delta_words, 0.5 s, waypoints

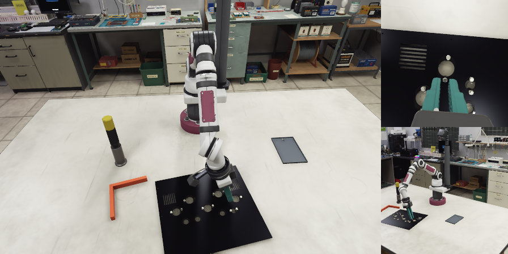R 103 643 450, 27 96 7, 22 2 -98, 11. Camera 675, -2 62 78, 100 3 0

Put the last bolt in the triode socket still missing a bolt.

R right 115 up 40 away 133 tipnear 1 ccw 25 tipleft 8 close 11
